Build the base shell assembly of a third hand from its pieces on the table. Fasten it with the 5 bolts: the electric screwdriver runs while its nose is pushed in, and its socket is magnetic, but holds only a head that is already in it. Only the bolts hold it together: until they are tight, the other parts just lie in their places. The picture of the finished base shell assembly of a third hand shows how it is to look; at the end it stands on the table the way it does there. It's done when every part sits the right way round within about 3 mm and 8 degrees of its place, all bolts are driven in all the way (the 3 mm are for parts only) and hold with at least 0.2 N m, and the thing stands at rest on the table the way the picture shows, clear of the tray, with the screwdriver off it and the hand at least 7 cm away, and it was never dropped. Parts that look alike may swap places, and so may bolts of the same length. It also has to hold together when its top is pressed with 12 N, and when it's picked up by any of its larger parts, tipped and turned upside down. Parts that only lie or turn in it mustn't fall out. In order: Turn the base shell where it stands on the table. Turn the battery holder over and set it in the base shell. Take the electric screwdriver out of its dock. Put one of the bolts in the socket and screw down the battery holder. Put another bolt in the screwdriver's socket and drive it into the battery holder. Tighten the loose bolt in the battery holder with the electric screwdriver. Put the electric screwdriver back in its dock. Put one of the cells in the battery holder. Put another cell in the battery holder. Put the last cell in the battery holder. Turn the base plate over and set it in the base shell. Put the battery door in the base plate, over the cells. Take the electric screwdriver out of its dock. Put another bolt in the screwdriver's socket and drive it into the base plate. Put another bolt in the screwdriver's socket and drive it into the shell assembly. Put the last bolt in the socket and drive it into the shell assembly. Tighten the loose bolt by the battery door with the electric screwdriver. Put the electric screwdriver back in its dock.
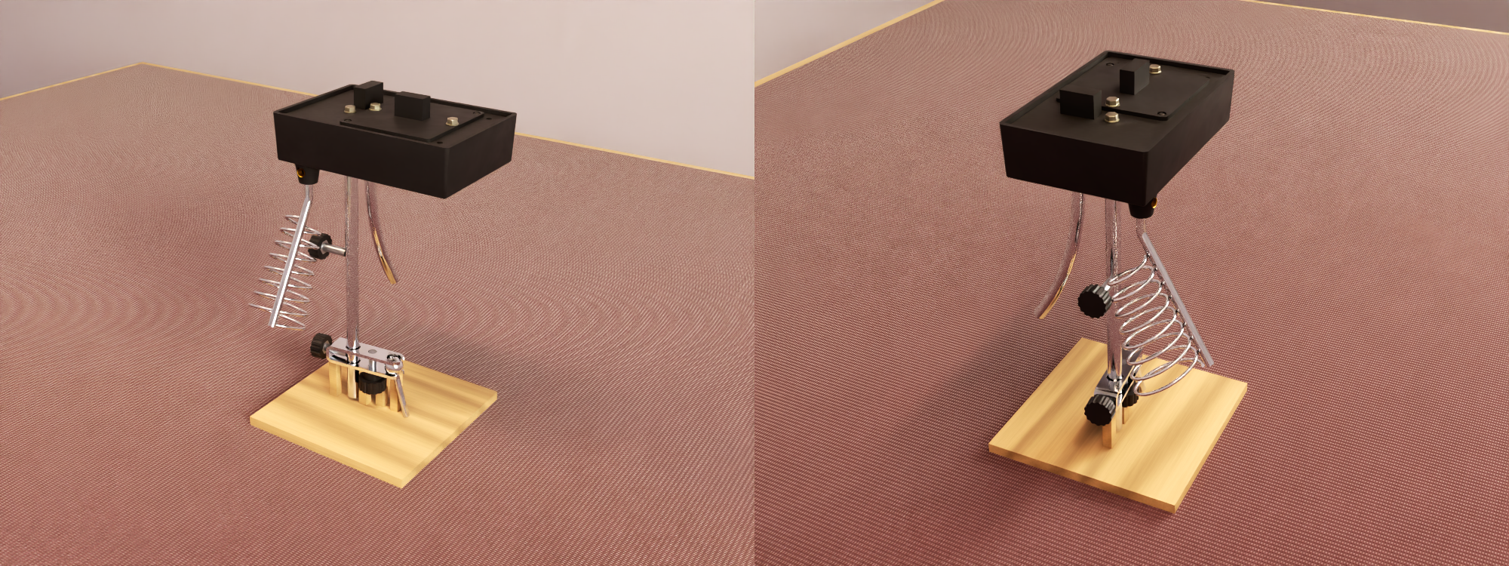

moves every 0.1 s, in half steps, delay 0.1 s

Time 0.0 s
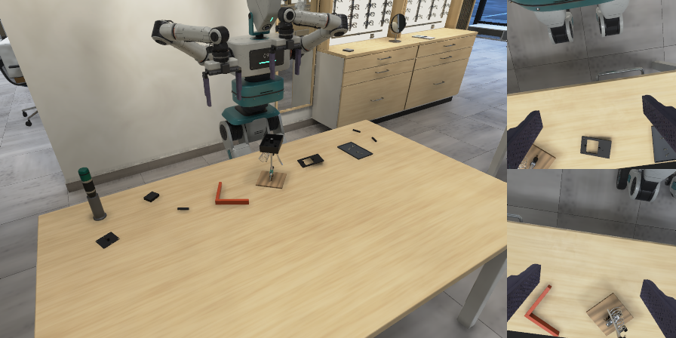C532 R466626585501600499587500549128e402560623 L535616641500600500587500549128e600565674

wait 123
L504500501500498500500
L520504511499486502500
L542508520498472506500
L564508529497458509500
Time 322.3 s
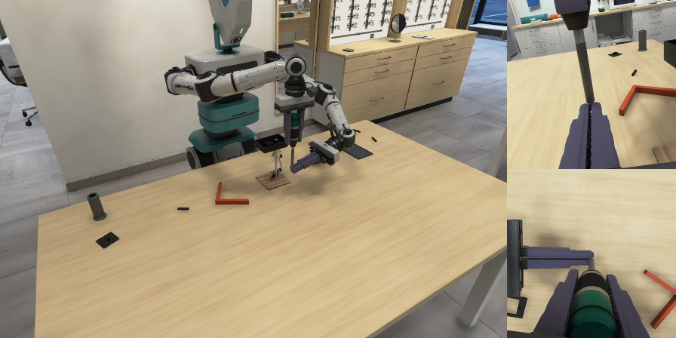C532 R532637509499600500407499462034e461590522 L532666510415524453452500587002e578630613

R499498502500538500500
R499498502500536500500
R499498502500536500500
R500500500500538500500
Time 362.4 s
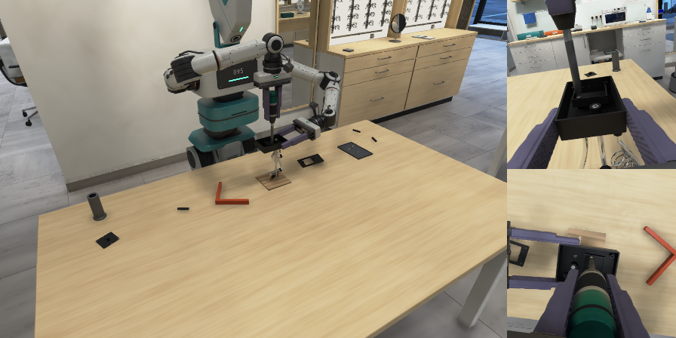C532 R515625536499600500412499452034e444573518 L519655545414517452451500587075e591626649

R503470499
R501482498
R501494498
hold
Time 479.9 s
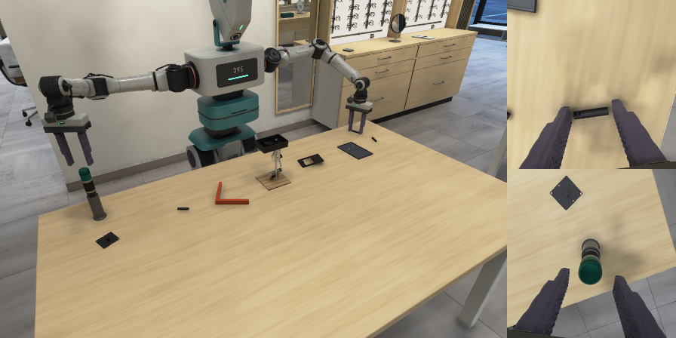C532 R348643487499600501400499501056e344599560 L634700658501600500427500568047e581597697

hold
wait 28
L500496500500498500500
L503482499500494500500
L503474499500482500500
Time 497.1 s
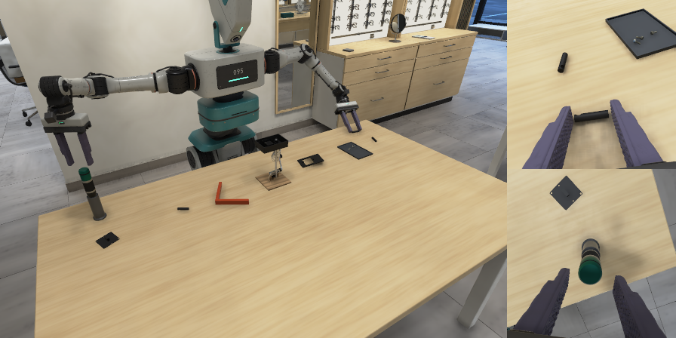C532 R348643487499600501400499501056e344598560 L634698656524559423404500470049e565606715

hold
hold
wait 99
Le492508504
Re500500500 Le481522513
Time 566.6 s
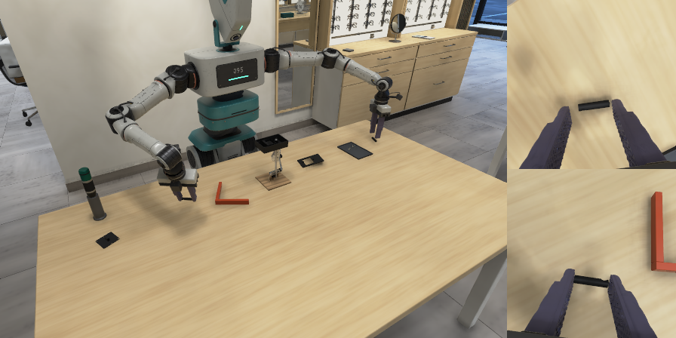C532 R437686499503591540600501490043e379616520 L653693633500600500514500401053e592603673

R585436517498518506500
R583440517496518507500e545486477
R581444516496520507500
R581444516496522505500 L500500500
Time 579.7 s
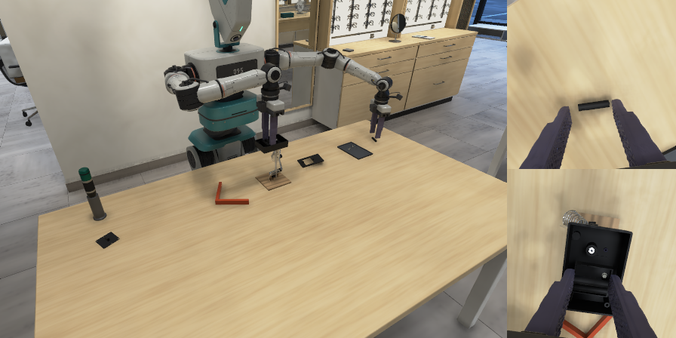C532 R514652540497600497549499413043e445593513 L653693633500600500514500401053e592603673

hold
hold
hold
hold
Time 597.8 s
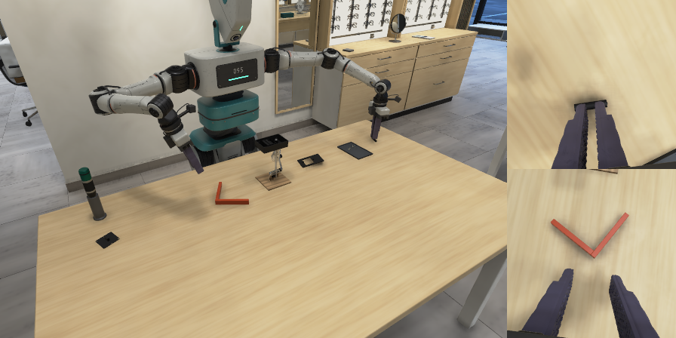C532 R448656499529594515549499413046e364601529 L652696632501600500514500401000e592604673

hold
hold
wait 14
L500504500
L498508499
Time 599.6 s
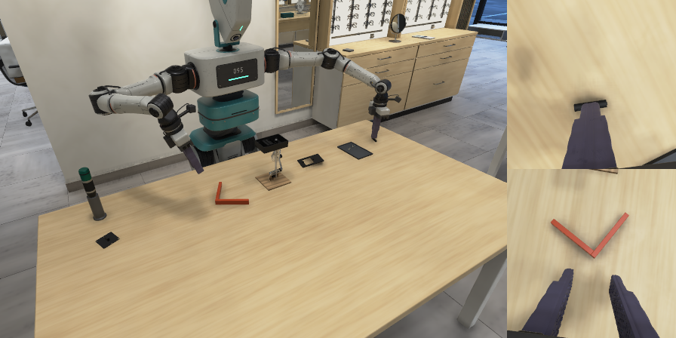C532 R448656499529594515549499413046e364601529 L652696632500600500514500401000e592604673

L498508499
L500508500
L506506502
L512504502
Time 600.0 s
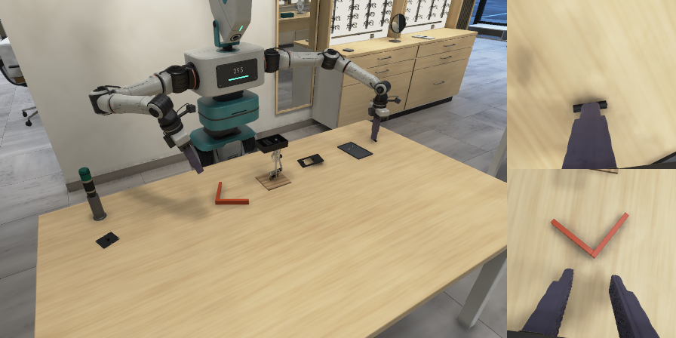C532 R448656499529594515549499413046e364601529 L652698632500600500514499401000e593604672

L518504504
L518502504
L512502502
L506502502
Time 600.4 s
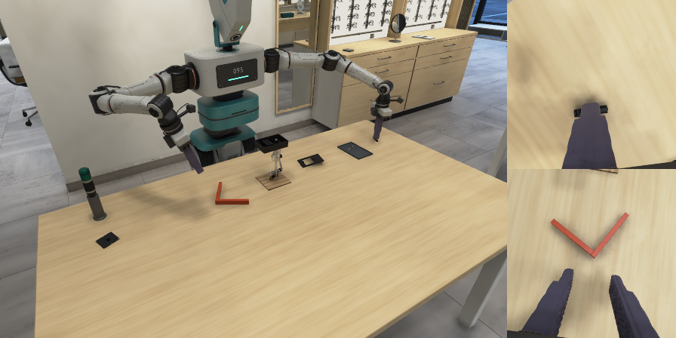C532 R448656499529594515549499413046e364601529 L655698633500600500514500401000e593605669

L501500503
L501494503500500500515
L499490502
L496486499500500500540
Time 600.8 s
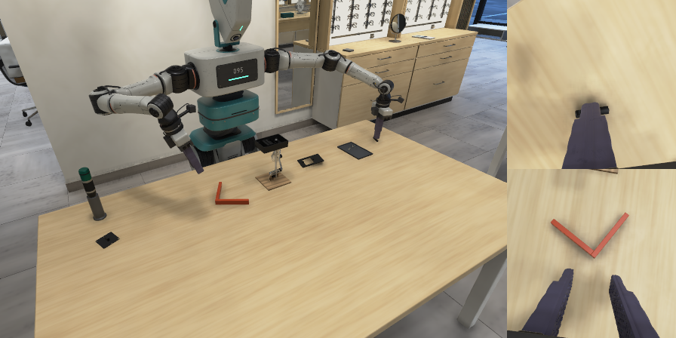C532 R448656499529594515549499413046e364601529 L656697633500600500514500401000e593605669

L494482500500500500540
L494480500500500500540
L496486499500500500521
L500494500
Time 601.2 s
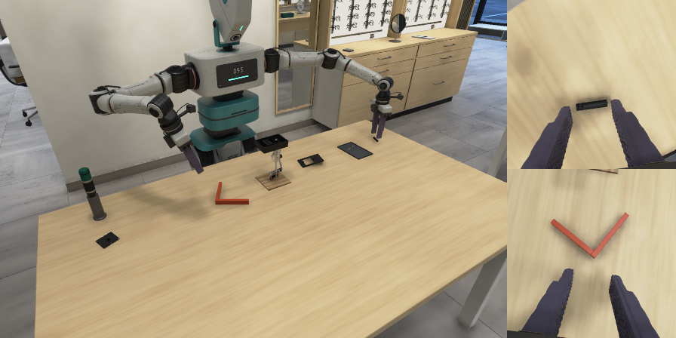C532 R448656499529594515549499413046e364601529 L655693633501600499514499401053e593604671

hold
hold
hold
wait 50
L499494491496504499500
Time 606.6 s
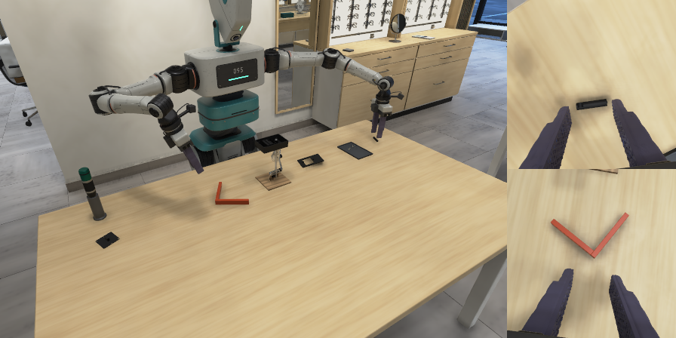C532 R448656499529594515549499413046e364601529 L655693633500600500514500401053e593603671

L495478471487514496500
L493462449473524491500
L493448430462534488500
L491440419455540483500
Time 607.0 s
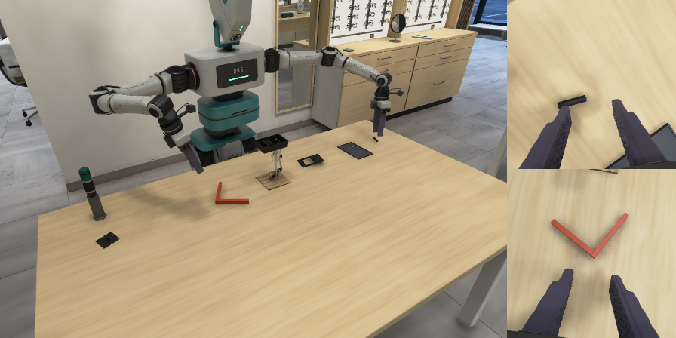C532 R448656499529594515549499413046e364601529 L654687625504599485500485401053e591602676

L486434413451540477500
L484434413450536473500
L486440415449530469500
L488444422450522467500
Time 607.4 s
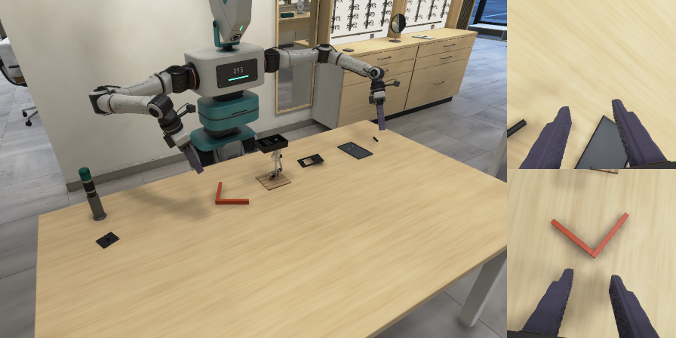C532 R448656499529594515549499413046e364601529 L650672606512585449467455417053e587601688

L491444432451514465500
L495450446455506464500
L499458464461496464500
L504466476466488468500
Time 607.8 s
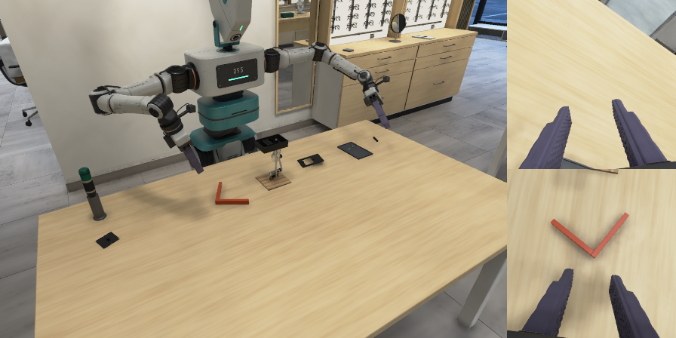C532 R448656499529594515549499413046e364601529 L648660592526557422446442439053e582601696

L508478490477484474500
L510490501488484479500
L511494506491484482500
L509494505491482482500
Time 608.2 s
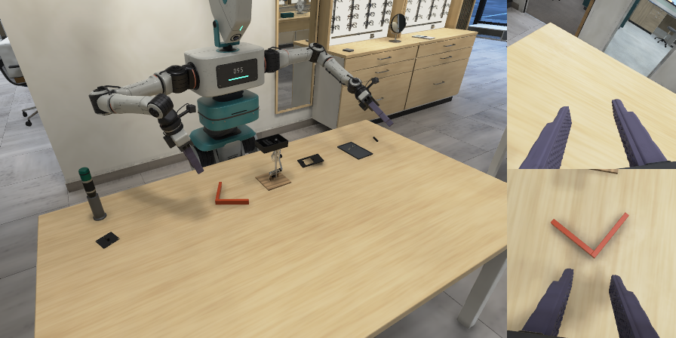C532 R448656499529594515549499413046e364601529 L650657591545538419442444441053e578602701

L511502512494476481500e486538510
L517516526499464477500e501510496
L519528546504454476500
L519542565511448478500
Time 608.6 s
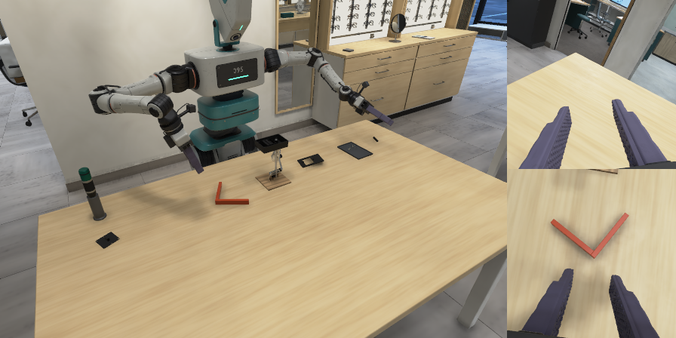C532 R448656499529594515549499413046e364601529 L653659595567527431448451430053e576609703

L517554575520448483500
L512566578526450492500
L504574577530452497500e542496423
Re499498502 L496580577533454502500e534516429
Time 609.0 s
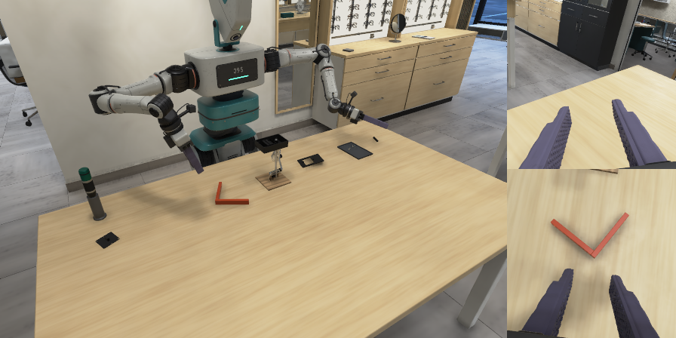C532 R448656499529595515549499413046e364602529 L656673613591528470479471407053e587602687

L492582575534458507500e524530439
L491582573533462509500e516536444
Re499496502 L490570562528468509500
L487562553522474509500
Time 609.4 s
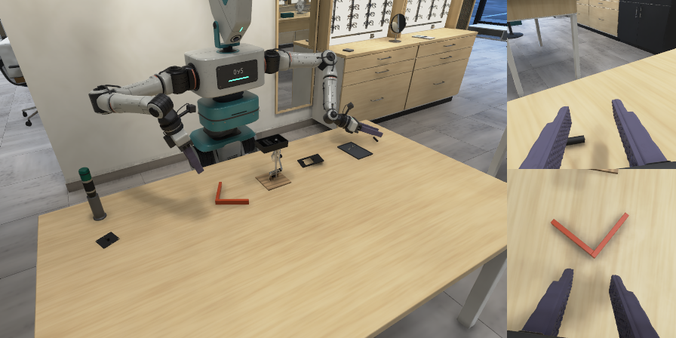C532 R449655499529594515549499413046e364601529 L655687627594535500503491401053e591607678

L493536529513486506500
L496512511506494502500
hold
hold
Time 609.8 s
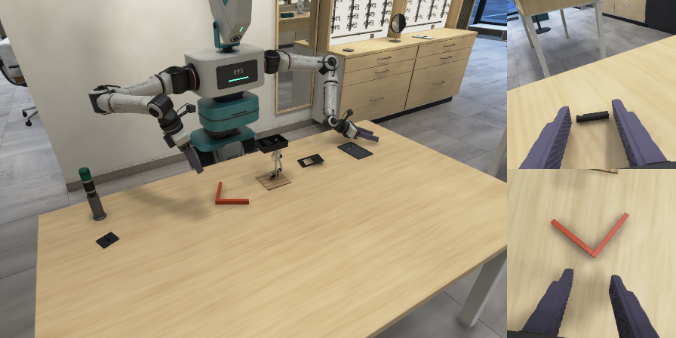C532 R448655499529594515549499413046e364601529 L653695632592537512513500401053e592612673

hold
hold
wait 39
L506502502499500502500
L514508502
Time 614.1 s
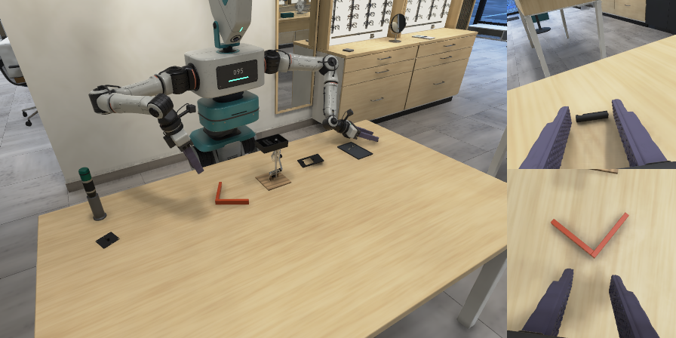C532 R448656499529594515549499413046e364601529 L653695632592537512513500401053e592612672

L516510503499500502500
L508514501e497510501
L502512501
hold
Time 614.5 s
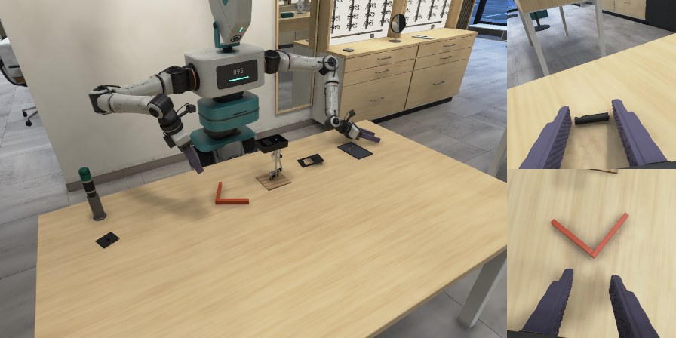C532 R448655499529594515549499413046e364601529 L656697633591539512513500401053e592613672

L498504499499500502500
hold
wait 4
L496502499
L496500499499500502496
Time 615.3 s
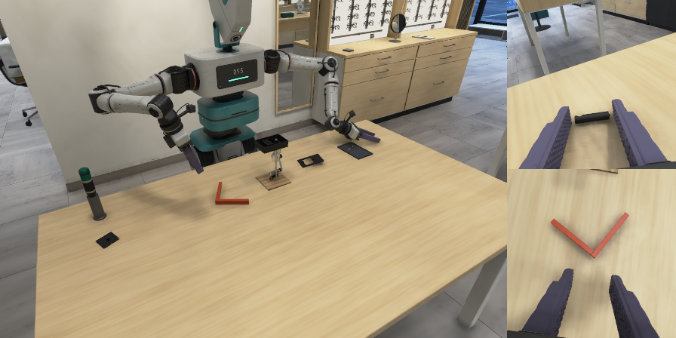C532 R448656499529594515549499413046e364601529 L656697633591538512513500401053e592613672

L496500499
hold
L498500499500500500506
hold
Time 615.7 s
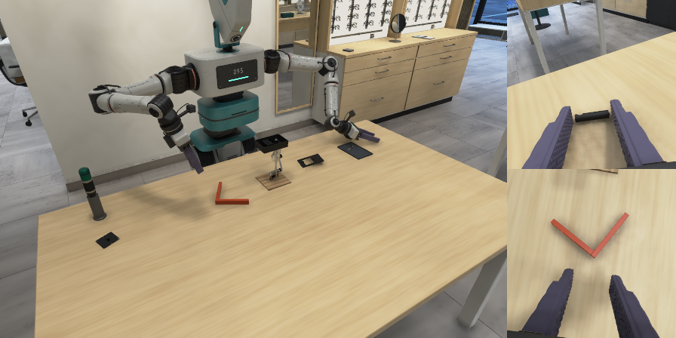C532 R448656499529594515549499413046e364601529 L655697633591539512514500401049e592613673

hold
L500500500500500500493
hold
hold
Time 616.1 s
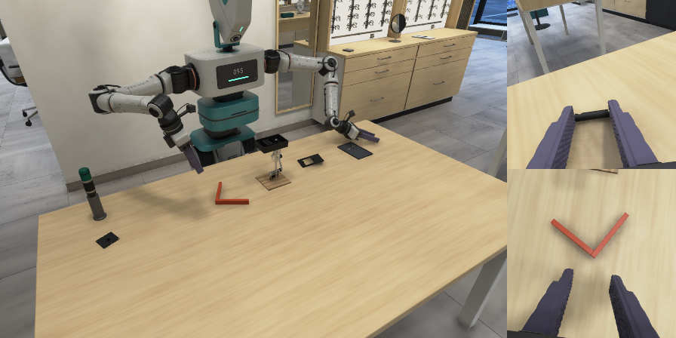C532 R448656499529594515549499413046e364600529 L655697633591539512513500401044e592613673

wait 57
L500500500500500500505
hold
hold
hold
hold
hold
hold
hold
hold
hold
hold
hold
hold
hold
hold
hold
hold
hold
hold
hold
hold
L502500501
hold
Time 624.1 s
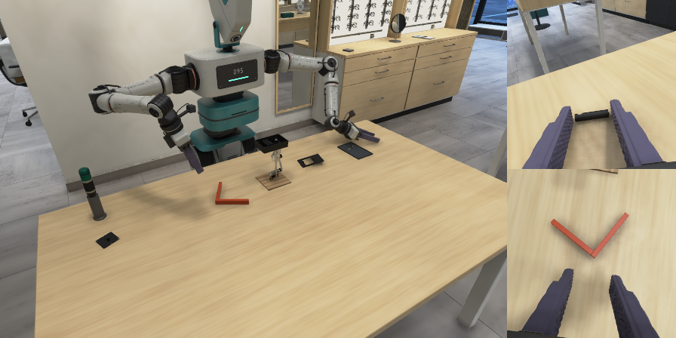C532 R448656499529594515549499413046e364600529 L655697633591539512513500401049e592613673

L504500501
hold
hold
hold
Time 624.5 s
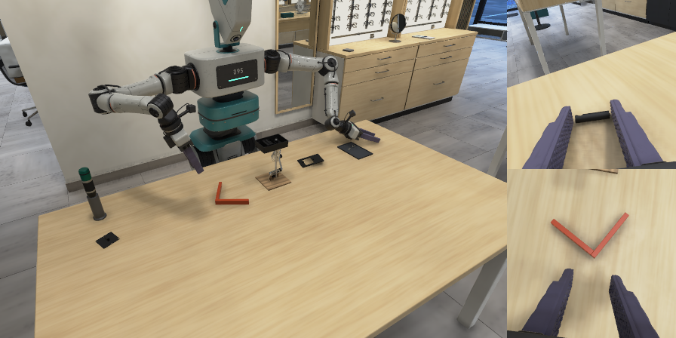C532 R448656499529594515549499413046e364600529 L656697633591539512513500401049e592613673

hold
hold
hold
hold
hold
hold
hold
hold
hold
hold
hold
hold
hold
hold
hold
hold
L500500500500500500493
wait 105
L499494497
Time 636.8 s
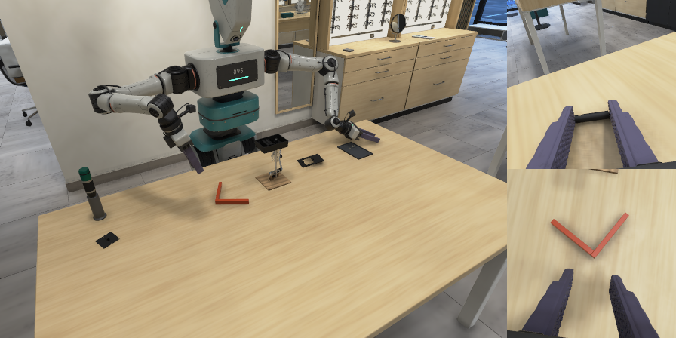C532 R448656499529594515549499413046e364600529 L656697633591539512513500401044e592613673

L495476496497498501500
L487460489489496503500
L468454475475490505500
L447456462463482509500
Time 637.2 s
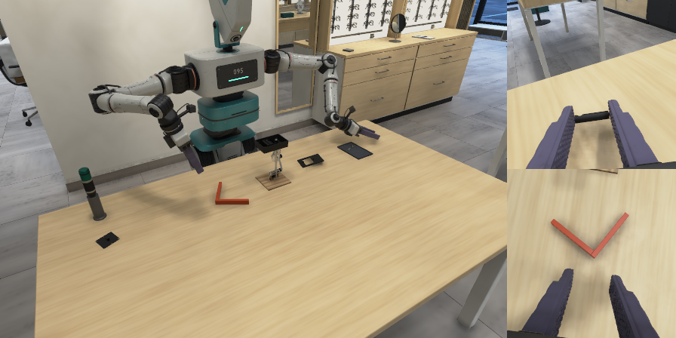C532 R448656499529594515549499413046e364600529 L653691631590541512516494401044e591611676

L431458448453476510500
L423460441448472510500
L426462438448468512500
L430464439447466514500
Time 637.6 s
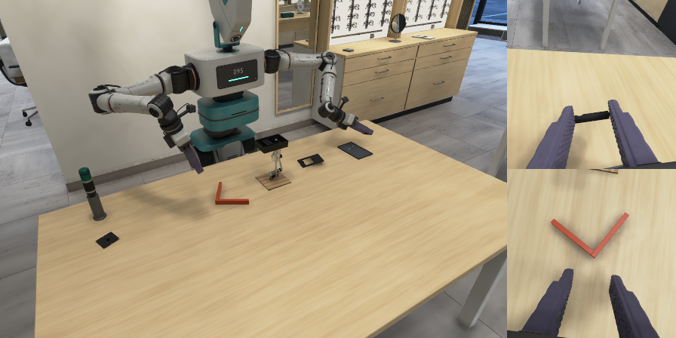C532 R448656499529594515549499413046e364600529 L636680618583554511538458418044e591608676

L425462440447464514500
L423460441449462513500e512494456
L423460439453460514500
L426460438455458515500
